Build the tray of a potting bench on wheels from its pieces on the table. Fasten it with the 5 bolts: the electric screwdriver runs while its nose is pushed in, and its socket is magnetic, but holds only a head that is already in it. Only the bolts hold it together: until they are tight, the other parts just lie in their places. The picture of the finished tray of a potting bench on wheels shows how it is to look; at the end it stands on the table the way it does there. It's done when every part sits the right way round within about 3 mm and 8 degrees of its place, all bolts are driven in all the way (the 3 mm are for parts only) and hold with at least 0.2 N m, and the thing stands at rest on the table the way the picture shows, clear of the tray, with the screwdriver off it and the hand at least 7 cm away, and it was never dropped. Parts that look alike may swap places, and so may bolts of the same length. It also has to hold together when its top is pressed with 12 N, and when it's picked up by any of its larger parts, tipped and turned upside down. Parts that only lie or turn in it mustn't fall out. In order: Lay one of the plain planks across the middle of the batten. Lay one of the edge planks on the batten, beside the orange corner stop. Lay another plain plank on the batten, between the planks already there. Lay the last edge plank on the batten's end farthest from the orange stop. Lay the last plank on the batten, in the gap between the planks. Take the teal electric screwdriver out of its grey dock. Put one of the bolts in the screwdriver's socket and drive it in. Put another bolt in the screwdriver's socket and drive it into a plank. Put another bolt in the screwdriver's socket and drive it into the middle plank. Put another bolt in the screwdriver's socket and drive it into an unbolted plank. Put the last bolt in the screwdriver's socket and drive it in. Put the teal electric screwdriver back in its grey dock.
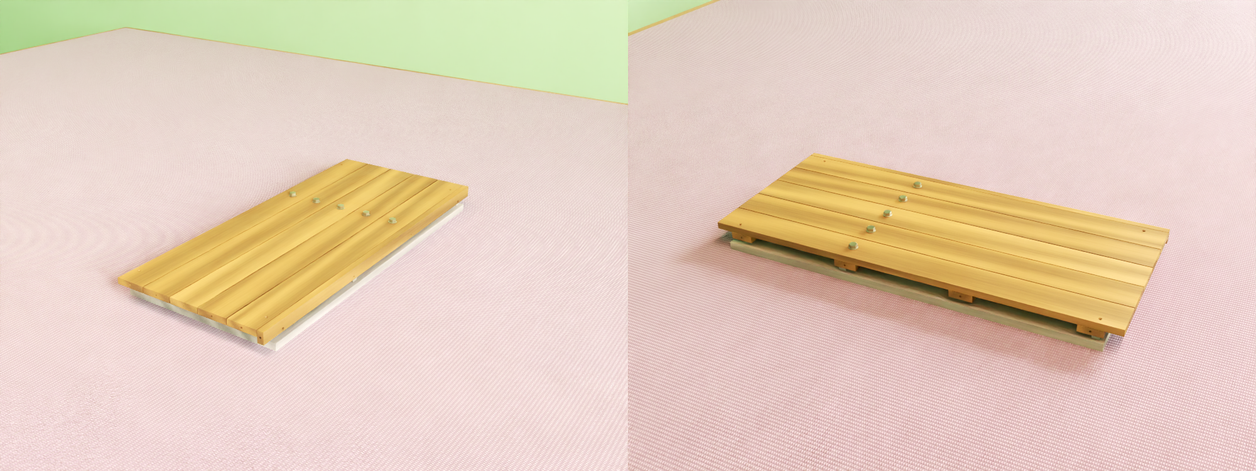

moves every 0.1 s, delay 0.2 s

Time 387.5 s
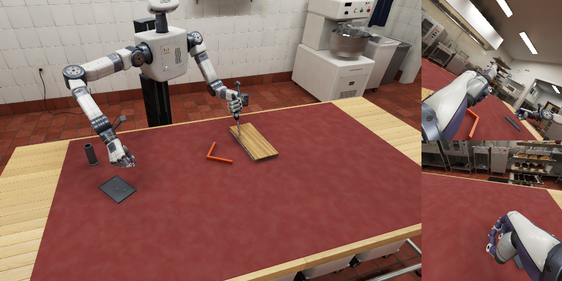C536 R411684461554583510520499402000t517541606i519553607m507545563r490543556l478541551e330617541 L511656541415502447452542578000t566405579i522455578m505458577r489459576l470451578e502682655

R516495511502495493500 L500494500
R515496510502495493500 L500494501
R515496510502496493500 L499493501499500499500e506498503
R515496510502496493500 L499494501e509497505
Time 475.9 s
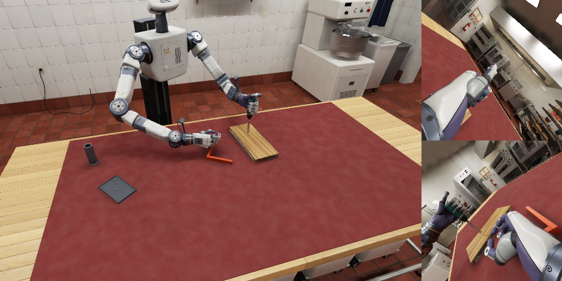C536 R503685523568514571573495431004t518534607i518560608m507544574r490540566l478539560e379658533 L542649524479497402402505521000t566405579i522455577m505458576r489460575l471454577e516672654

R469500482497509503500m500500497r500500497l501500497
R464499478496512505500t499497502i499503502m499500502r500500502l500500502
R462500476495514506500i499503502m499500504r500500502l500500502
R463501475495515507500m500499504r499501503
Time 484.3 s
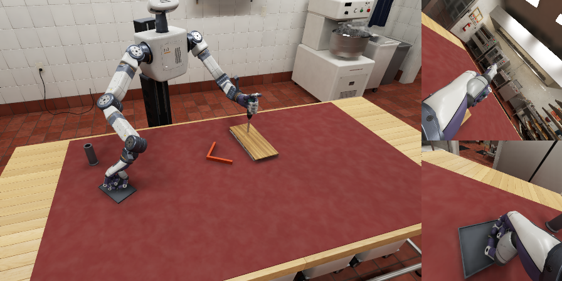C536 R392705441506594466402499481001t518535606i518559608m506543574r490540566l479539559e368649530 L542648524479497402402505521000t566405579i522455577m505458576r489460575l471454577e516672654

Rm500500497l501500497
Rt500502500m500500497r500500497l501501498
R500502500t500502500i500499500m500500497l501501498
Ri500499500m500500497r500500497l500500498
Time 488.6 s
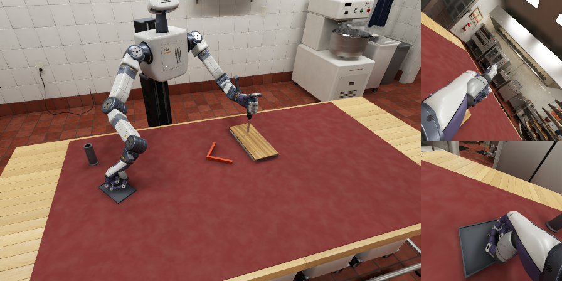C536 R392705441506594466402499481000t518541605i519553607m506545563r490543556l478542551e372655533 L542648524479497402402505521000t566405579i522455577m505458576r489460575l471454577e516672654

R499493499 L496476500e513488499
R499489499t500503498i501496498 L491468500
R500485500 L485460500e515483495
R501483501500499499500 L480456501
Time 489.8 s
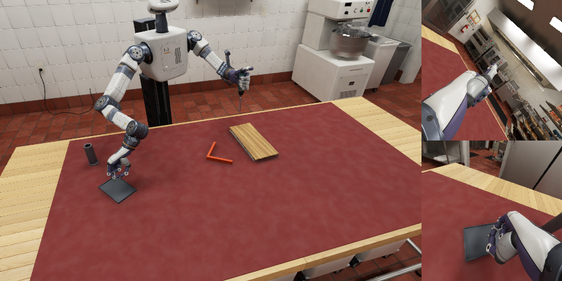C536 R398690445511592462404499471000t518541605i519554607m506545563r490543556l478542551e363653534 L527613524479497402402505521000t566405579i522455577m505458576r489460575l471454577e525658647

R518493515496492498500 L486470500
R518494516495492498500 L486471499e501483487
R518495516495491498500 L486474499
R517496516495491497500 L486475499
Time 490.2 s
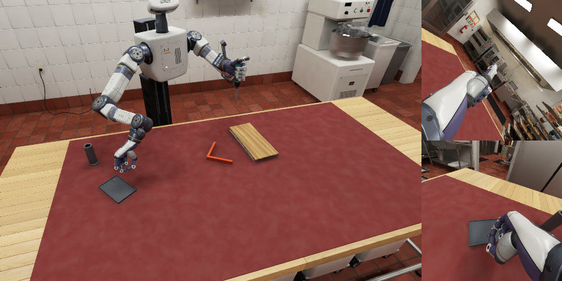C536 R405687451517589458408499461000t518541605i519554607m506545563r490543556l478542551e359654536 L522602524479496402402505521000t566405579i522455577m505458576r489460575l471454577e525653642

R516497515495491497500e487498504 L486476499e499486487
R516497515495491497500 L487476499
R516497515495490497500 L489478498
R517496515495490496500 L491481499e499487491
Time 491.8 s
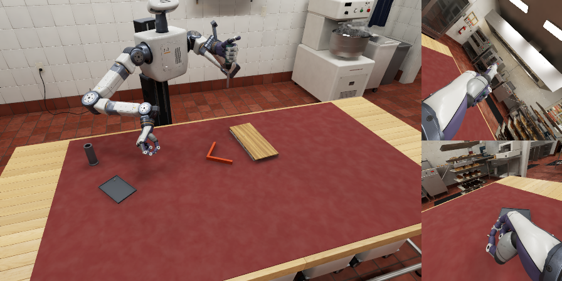C536 R432680473557570456440499420000t518540605i519553607m506545563r490543556l478542551e343652544 L511581523479496402402505520000t566405579i522455577m505458576r489460575l471454577e524639631

R514497512497489494500
R514495511497489494500
R513496511497489494500
R513497511497489494500
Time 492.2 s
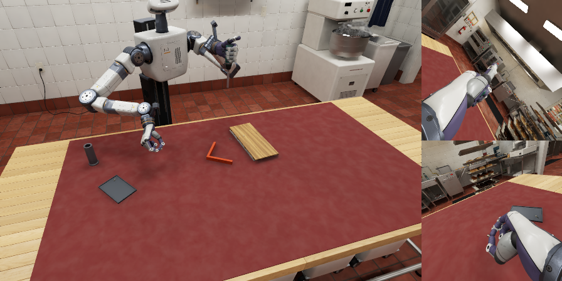C536 R438679478568563462453498412000t518540605i519553607m506545563r490543556l478542551e339650545 L511581523479496402402505520000t566405579i522455577m505458576r489460575l471454577e524639631

R514498511497490494500
R513497510498490494500e496498501
R513497510498490494500
R511496510498490494500
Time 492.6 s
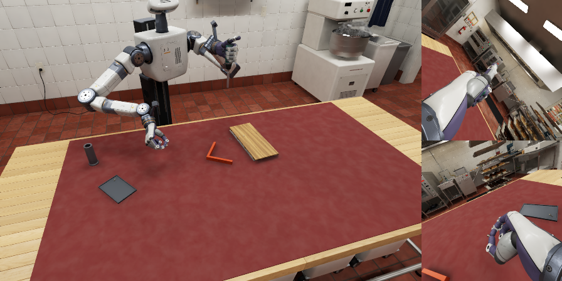C536 R444677482577556470465498406000t518540605i519553607m506545563r490543556l478542551e337650546 L511581523479496402402505520000t566405579i522455577m505458576r489460575l471454577e524639631

R511497510499491494500
R511498509499491495500
R511499508499491495500
R511499508499491495500
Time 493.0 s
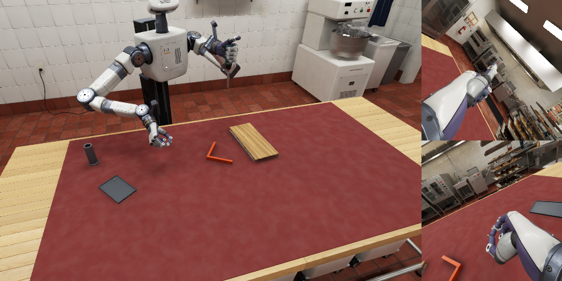C536 R448676486584550478476498403000t518540605i519553607m506545563r490543556l478542551e336650547 L511581523479496402402505520000t566405579i522455577m505458576r489460575l471454577e524639630

R510499508499492495500
R509499508499493495500
R509499508499493495500e501501501
R510498507500493495500
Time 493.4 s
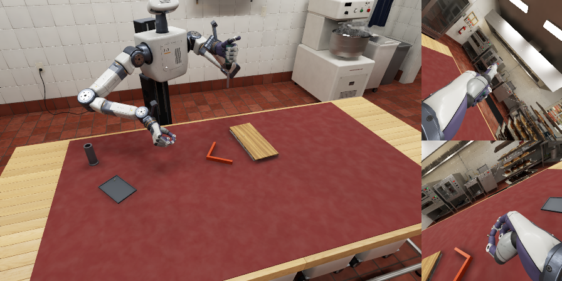C536 R453675490589543489489498401000t518540605i519553607m506545563r490543556l478542551e336651548 L511581523479496402402505520000t566405579i522455577m505458576r489460575l471454577e524639630

R510497506500492496500
R509498506500493496500
R509497507500493496500
R510497509500493495500
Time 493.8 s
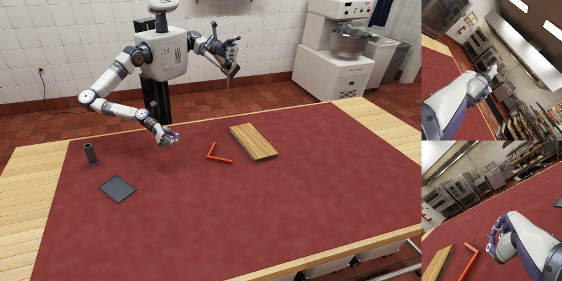C536 R458674493593538498499498400000t518540605i519553607m506545563r490543556l478542551e336651548 L511581523479496402402505520000t566405579i522455577m505458576r489460575l471454577e524639631

R511497509500492495500
R512499509500491495500
R513498509501491495500
R513497509501491494500
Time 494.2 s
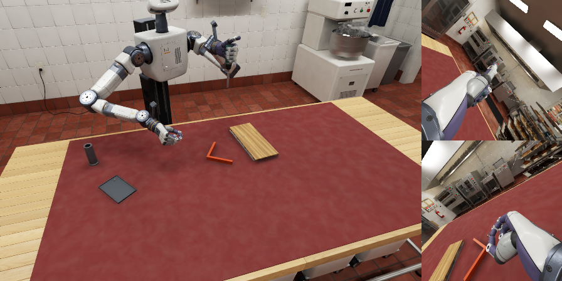C536 R462673497595532507509498400000t518540605i519553607m506545563r490543556l478542551e338653548 L511581523479496402402505520000t566405579i522455577m505458576r489460575l471454577e524639631

R513496509501490494500
R513496510501490494500
R514496510502489494500
R516496512502489493500
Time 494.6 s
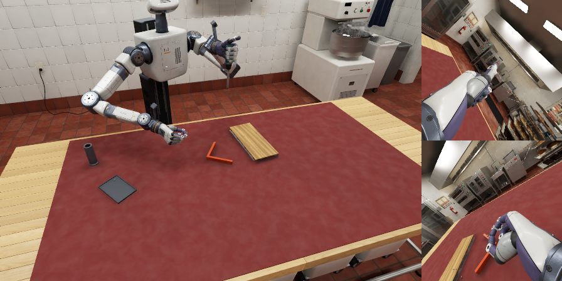C536 R467672501595524520521498402000t518540605i519553607m506545563r490543556l478542551e340654546 L511581523479496402402505520000t566405579i522455577m505458576r489460575l471454577e524639631

R516496512502488493500
R517496514502488493500
R519495514503488493500
R522496516504487493500 Ll500501498
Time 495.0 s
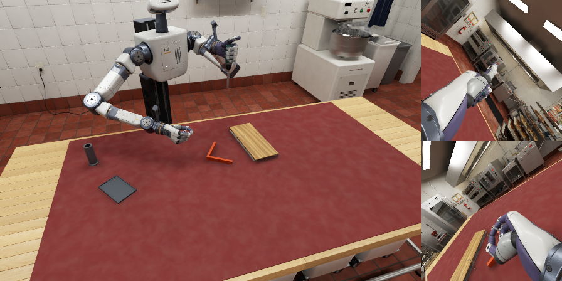C536 R473670506592515535536497407000t518540605i519553607m506545563r490543556l478542551e345654543 L511581523479496402402505520000t566405579i522455577m505458576r489460575l471454577e524639631

R525495517504486493500
R527495518504486493500
R528495519505486493500
R529495520505486493500 Lr500500496
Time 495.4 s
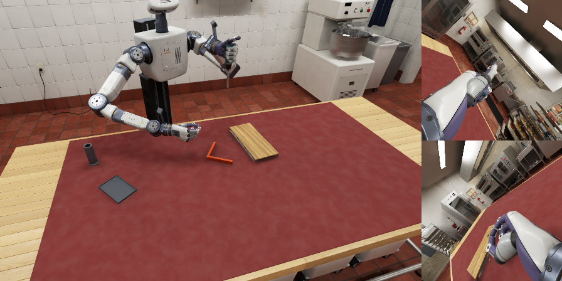C536 R482668513585504552552497415000t518540605i519553607m506545563r490543556l478542551e352654539 L511581523479496402402505520000t566405579i522455577m505458576r489460575l471455576e524639631

R529495521505486493500e533509495
R528495522505487494500
R528495523505487495500
R529494523505488495500
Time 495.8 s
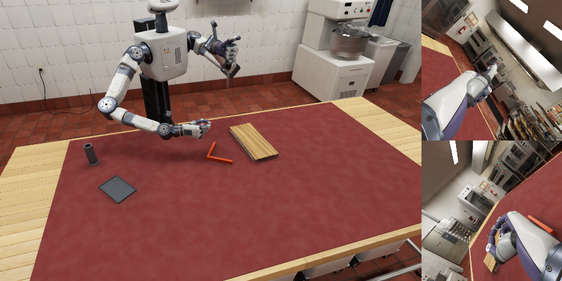C536 R493665521574492567567497426000t518540605i519553607m506545563r490543556l478542551e365656535 L511581523480496402402505520000t566405579i522455577m505458576r489460575l471455576e524639631

R532493523505489496500
R533492524505490496500
R531492522504491497500
R526494520503493498500
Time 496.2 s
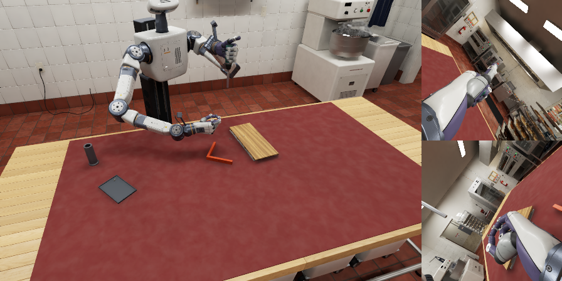C536 R505663530561483577578497437000t518540605i519553607m506545563r490543556l478542551e378659534 L511581523479496402402505520000t566405579i522455577m505458576r489460575l471455576e524639631

R520496516502497499500
R515497513
R509498507
R503499503500500500500
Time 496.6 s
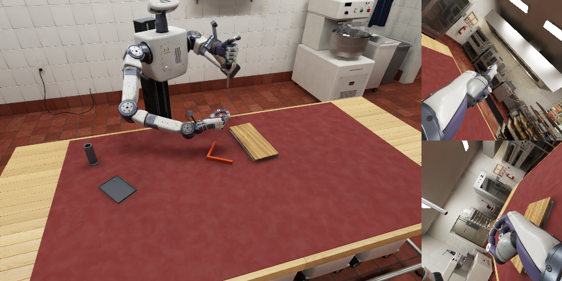C536 R513660537555478581583497444000t518540605i519553607m506545563r490543556l478542551e390660534 L511581523479496402402505520000t566405579i522455577m505458576r489460575l471455576e524639631

R500500500
hold
hold
hold
hold
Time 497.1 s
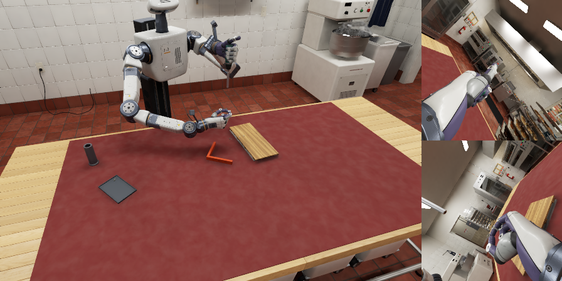C536 R516660539555478581582498443000t518540605i519553607m506545563r490543556l478542551e392660535 L511581523479496402402505520000t566405579i522455577m505458576r489460575l471455576e524639631

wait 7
Rt502504498
hold
hold
Ri500497498
hold
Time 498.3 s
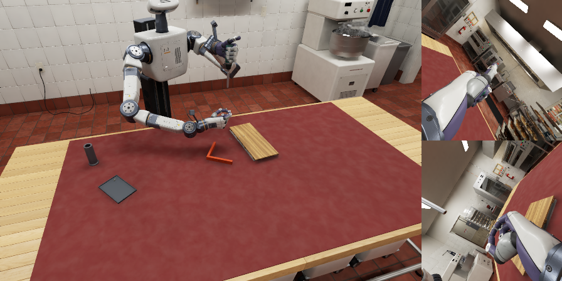C536 R516660539555478581582498443000t519540606i519553607m506545563r490543556l478542551e392660535 L511581523479496402402505520000t566405579i522455577m505458576r489460575l471455576e524639631

Rt500504498
hold
hold
hold
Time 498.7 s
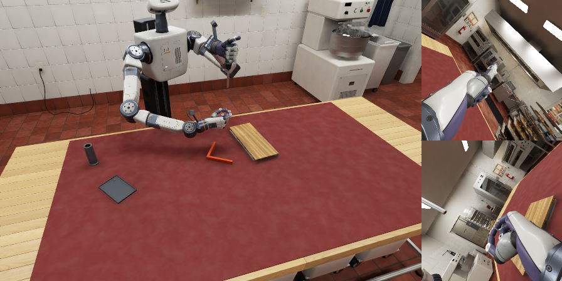C536 R516660539555478581582498443000t519540606i519553607m506545563r490543556l478542551e392660535 L511581523479496402402505520000t566405579i522455577m505458576r489460575l471455576e524639631

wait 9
R500500501501501499500 L499502501
R500500501502503498500 L499506501
R500501501504505497500 L499511500
R500500500504506497500 L499515500
R499500501504506497500 L499519500e500512506
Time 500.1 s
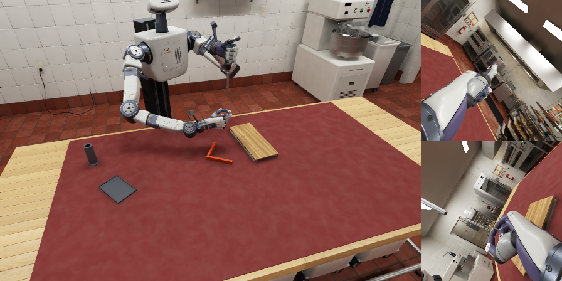C536 R516660539556476580582497442000t519541606i519553607m506545563r490543556l478542551e391662536 L511582523479496402402505520000t566405579i522455577m505458576r489460575l471455576e524640631

R499499500504505497500 L500522501
R499500501504505497500 L500524500
R500500500504505498500 L500526500
R500501500 L499526500e498515509
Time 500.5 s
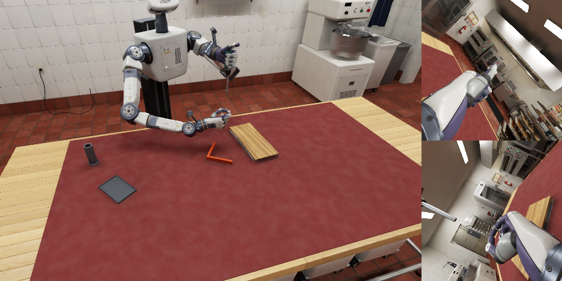C536 R516660539560470574577497436000t519541606i519553607m506545563r490543556l478542551e390667540 L511588523479496402402505520000t566405579i522455577m505458576r489460575l471455576e523645633

R500500500501502499500 L499526500
R500500500 L499526500
L500525499
Rt499504498 L499520499e497511507
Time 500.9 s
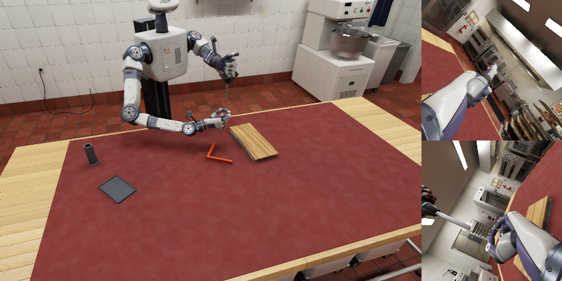C536 R516660539563466570574498432000t519541606i519553607m506545563r490543556l478542551e389670542 L511600523479496402402505520000t566405579i522455577m505458576r489460575l471455576e522652636

L499516499
L500510500501500500500
hold
hold
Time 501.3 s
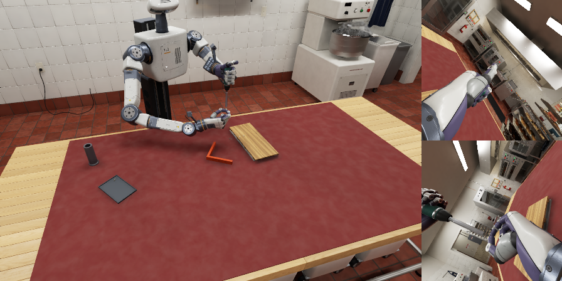C536 R516660539563466569573498432000t518541606i519553607m506545563r490543556l478542551e389670543 L510608523479496402402505521000t566405579i522455577m505458576r489460575l471455576e520657639

hold
hold
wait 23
R499499501498499499500
R499498501496498498500
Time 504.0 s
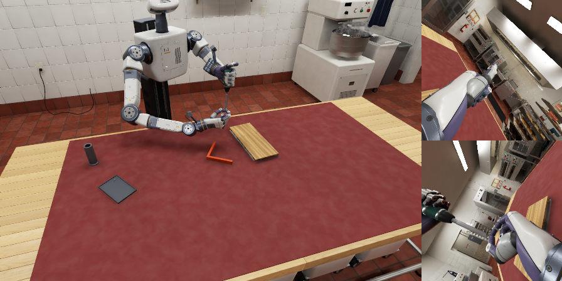C536 R516660539563466569573498432000t518541606i519554607m506545563r490543556l478542551e389670543 L511610523479497402402505521000t566405579i522455577m505458576r489460575l471455576e520658639

hold
R499498500
R500498500
hold
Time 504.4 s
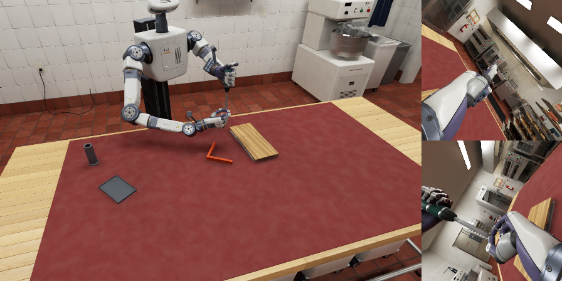C536 R515659539562467572574494433000t518541606i519554607m506545563r490543556l478542551e390670542 L511610523479497402402505521000t566405579i522455577m505458576r489460575l471455576e520658639

R501498501
Li501500496
hold
R501499501
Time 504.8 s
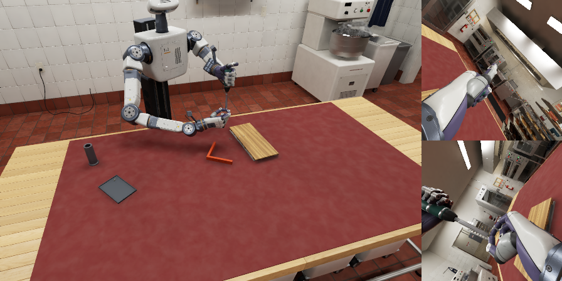C536 R516659539562467571574494433000t518541606i519554607m506545563r490543556l478542551e390669542 L511609523479497402402505521000t566405579i522455577m505458576r489460575l471455576e520657639

hold
hold
R500500501499500501500
R500499501498500503500
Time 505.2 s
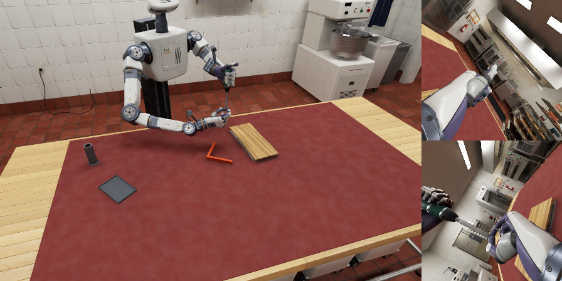C536 R516658539562467571574494433000t518541606i519554607m506545563r490543556l478542551e390669542 L511610523479497402402505521000t566405579i522455577m505458576r489460575l471455576e520658639

R500499501497500505500
R499498500497500506500 L499499500
R499498500496500506500
R499498500496500506500
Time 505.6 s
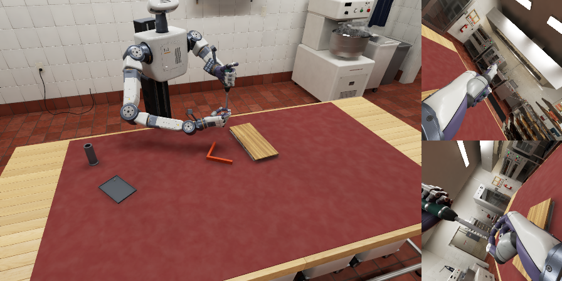C536 R516658539563472572575496433000t518541606i519554607m506545563r490543556l478542551e389668540 L511610523479497402402505521000t566405579i522455577m505458576r489460575l471455576e520657640

R499497499497500504500
R499498500498499503500
R499500500
R499502500
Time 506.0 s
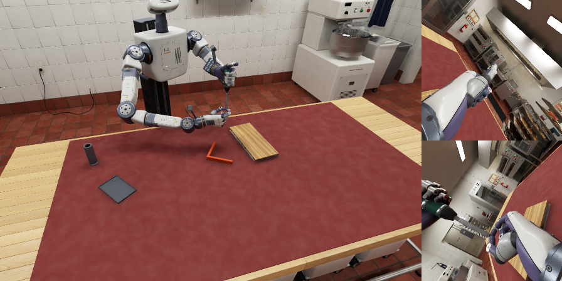C536 R516658539565479573575498434000t517541606i519554607m506545563r490543556l478542551e387663537 L510609523479497402402505521000t566405579i522455577m505458576r489460575l471455576e520657639

R500504500
R500504500
hold
hold
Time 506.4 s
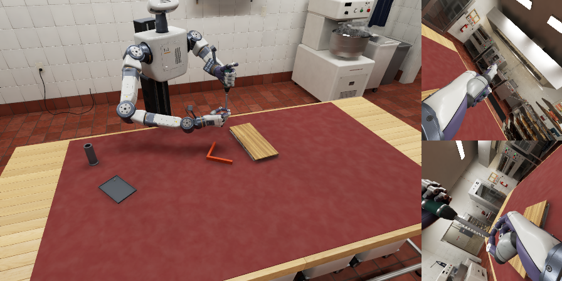C536 R515658539564480574575499434000t518541606i519554607m506545563r490543556l478542551e387662536 L511610523479497402402505521000t566405579i522455577m505458576r489460575l471455576e520658639

hold
hold
hold
hold
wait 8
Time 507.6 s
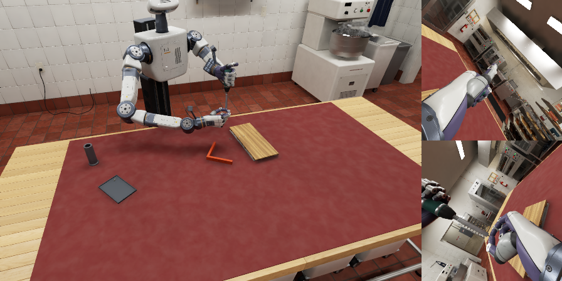C536 R515659539564480574575499434000t518541606i519554607m506545563r490543556l478542551e387662536 L511610523479497402402505521000t566405579i522455577m505458576r489460575l471455576e520658639

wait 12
R500501500t500502499i500498499
Rt500501500i500499500
R499502500t500498500i500502500
R497502498t500496500i500504500
R494503494t500493500i499508500m500500501r500500501l500500501
R490503488t500493501m500499505r500498504l500498504
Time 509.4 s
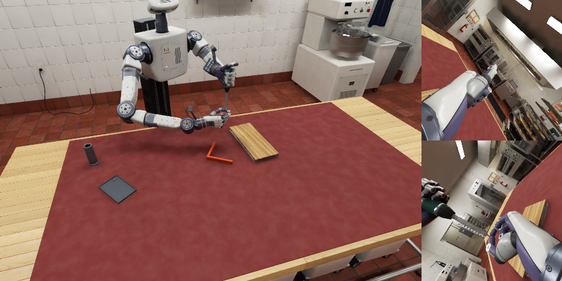C536 R515660539564480574575499434000t518540606i519555607m506545563r490543556l478542551e387663536 L511610523479497402402505521000t566405579i522455577m505458576r489460575l471455576e520658639

R486505484499501500500m500498507r500497505l500499503e490501501 L501501500
R484505480497504499500m500498508r500498506l501498505 L505505500
R482506479494506498500m500500506l500500503 L511510501
R482505480490509497500l500500503 L518516501e505505512
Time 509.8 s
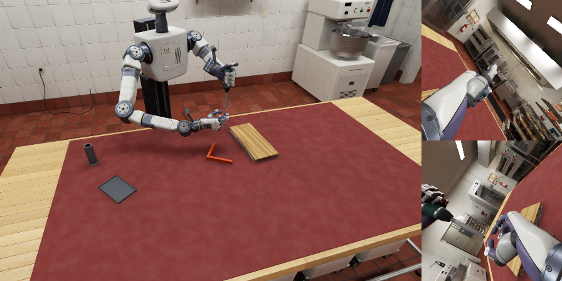C536 R511661534565481574575498433005t518533606i518562607m506543569r490540560l478540554e384662536 L511610523479497402402505521000t566405579i522455577m505458576r489460575l471455576e520658639

R482505481486511497500r500500502l500500502 L523521501
R482504481485513498500m500500501r500500503l501499503 L530528501e506508518
R484504478485513498500m500500501 L535533502m500500496
R489503477486513498500 L538539504500500500500e504512522
